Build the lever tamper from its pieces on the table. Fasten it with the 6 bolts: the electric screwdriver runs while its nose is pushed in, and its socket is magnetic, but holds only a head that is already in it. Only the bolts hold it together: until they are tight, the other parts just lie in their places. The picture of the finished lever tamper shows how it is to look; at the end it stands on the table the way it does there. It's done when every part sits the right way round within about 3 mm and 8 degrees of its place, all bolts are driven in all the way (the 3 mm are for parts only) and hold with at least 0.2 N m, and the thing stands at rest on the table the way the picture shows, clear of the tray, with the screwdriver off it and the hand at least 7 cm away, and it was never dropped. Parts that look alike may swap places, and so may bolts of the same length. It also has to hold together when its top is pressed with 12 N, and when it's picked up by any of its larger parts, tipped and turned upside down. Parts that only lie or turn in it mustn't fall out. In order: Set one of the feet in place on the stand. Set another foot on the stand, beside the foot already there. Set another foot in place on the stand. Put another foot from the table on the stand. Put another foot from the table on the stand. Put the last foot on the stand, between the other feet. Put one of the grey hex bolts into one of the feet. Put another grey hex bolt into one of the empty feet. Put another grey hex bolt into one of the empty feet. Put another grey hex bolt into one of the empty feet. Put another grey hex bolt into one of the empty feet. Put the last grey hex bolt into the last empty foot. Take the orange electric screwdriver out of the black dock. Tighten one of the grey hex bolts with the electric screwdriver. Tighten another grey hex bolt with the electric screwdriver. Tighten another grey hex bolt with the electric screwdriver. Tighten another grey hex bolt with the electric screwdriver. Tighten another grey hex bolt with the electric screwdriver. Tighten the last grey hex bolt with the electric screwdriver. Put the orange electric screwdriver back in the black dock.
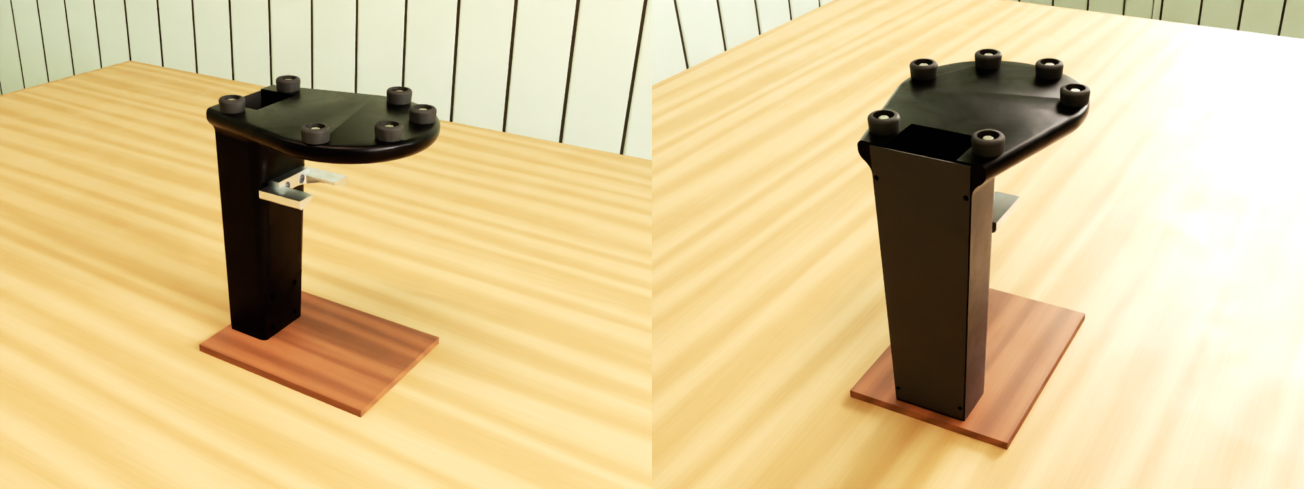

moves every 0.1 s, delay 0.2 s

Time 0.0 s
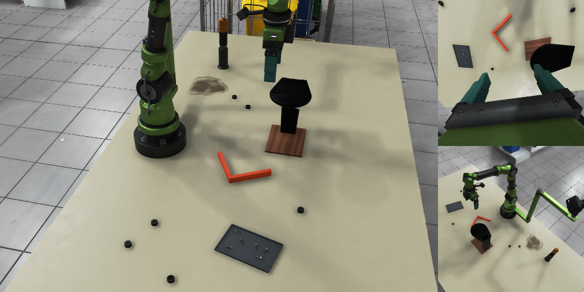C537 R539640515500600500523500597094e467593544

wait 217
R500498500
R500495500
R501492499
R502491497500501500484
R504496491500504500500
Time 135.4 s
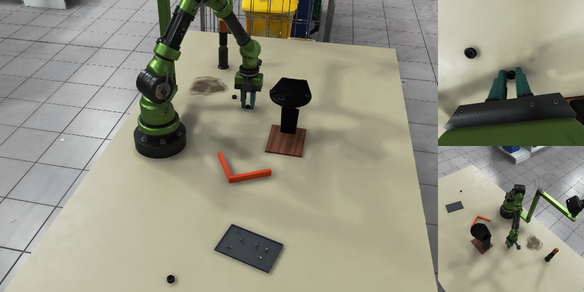C537 R529723602500600499598500478022e488605576

R500500500500500500497
hold
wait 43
R500498500
R500494500
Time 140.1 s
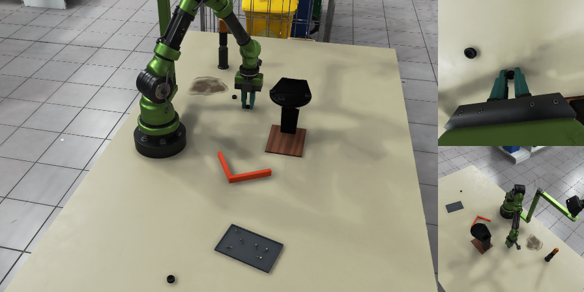C537 R529723602500600499598500478018e488605576

R501488499
R502482497
R504476492
R505472488
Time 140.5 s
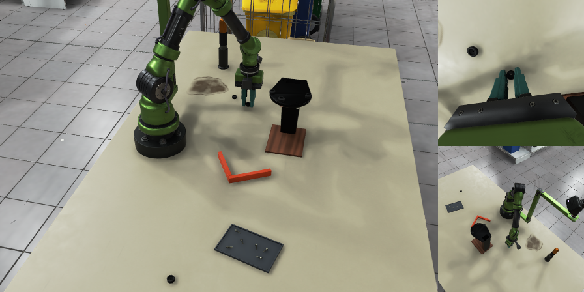C537 R530718601500600500598500478018e486603574

R506466486
R507462484
R507459483
R507458483
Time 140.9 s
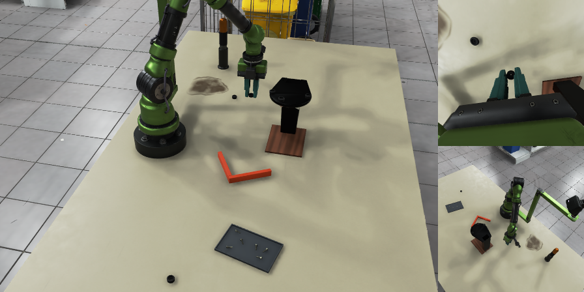C537 R533704595500600500597500478018e479598566

R508459483
R509460481
R510460479
R512461476
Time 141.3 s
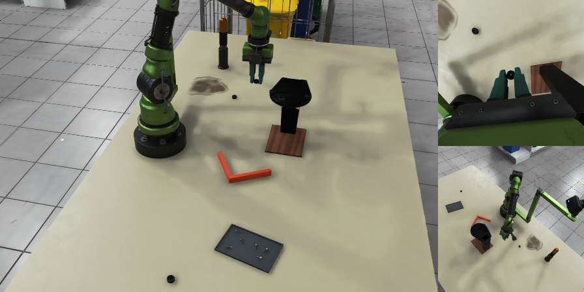C537 R536686588500600500598500478018e472595559

R515464473
R519469471
R523477471500499500500
R525487473
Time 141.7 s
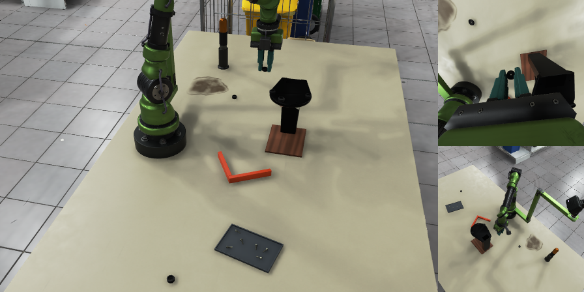C537 R543670576500600500597500478018e470594555

R522499478499499501500
R517507484
R511509490
R506506495
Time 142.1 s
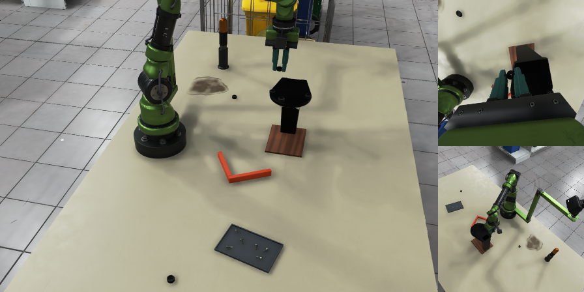C537 R552668567499600499598501479018e477596556

R502503498
hold
R500500500
hold
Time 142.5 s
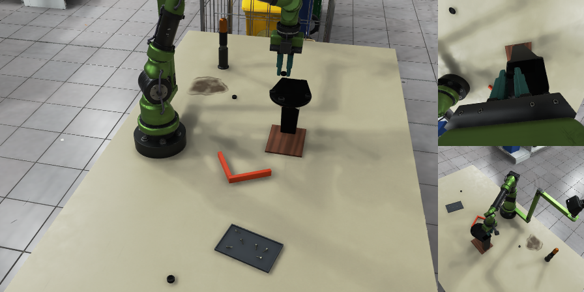C537 R554670565499600499598501479018e479596557

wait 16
R500501500
R500502500
R500503500
R500505500
R499506500
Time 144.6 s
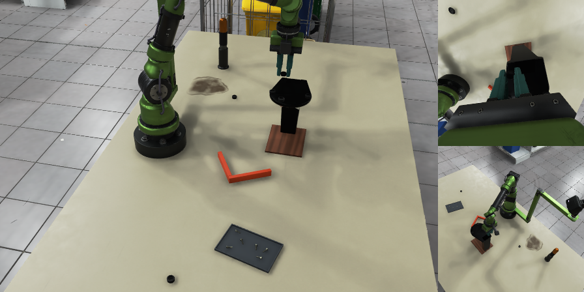C537 R554670565499600499598501479018e479596557

R499507501
R500506501
R501505500
R501504499
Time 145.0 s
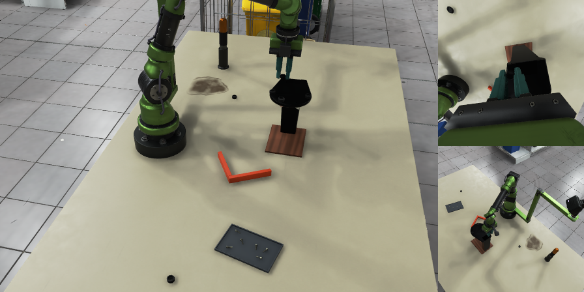C537 R554673566499600499598501479018e479597557

R500503500
R500501501500499499509
hold
R500500500500500500500
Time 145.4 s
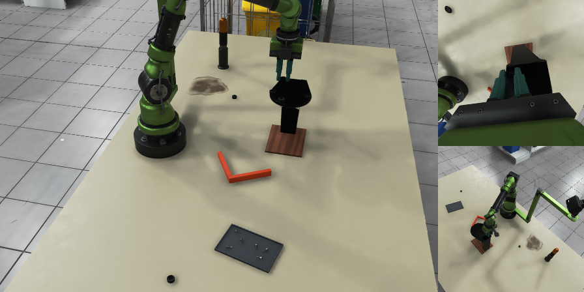C537 R554674566499600499598500479018e479597557

hold
hold
hold
hold
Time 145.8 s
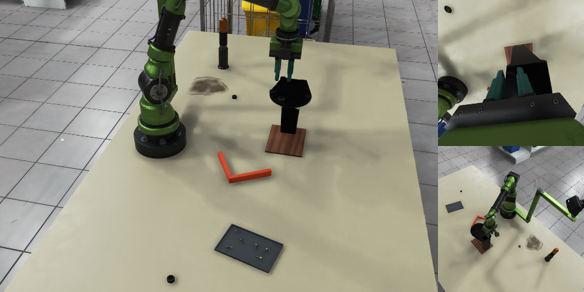C537 R554674566500600499598500480027e479597557

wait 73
R500498500
R500496500
R499492500
R497487502
R492485510500500500503
R484487520
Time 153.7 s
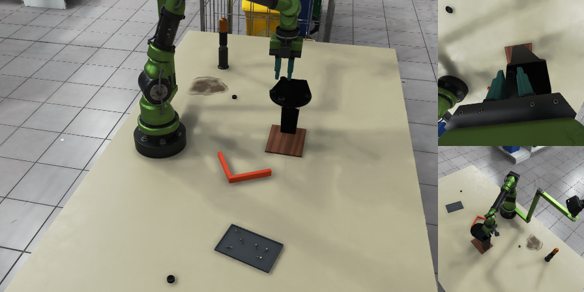C537 R554672566500600499598500480027e478596556

R478492528500500500507
R475500534
R474510537
R475518537
